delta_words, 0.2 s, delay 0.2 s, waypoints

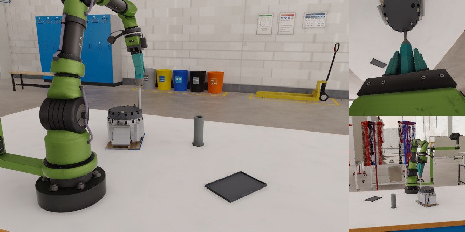R -128 99 1027, 20 98 -3, 3 2 100, 36. Camera 383, 0 26 97, 100 -1 0

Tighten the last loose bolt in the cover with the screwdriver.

R right 1 down 5 tipaway 0 close 35
